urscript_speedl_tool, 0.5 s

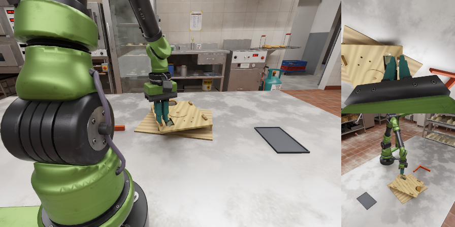R -33 244 485, 0 100 0, -90 0 -44, 12. Camera 314, -1 43 90, 100 1 0

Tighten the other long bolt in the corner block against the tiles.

speedl(in_tool([-0.002, -0.007, 0.000, 0.00, 0.00, -1.42]), a=5)
rq_move(222)
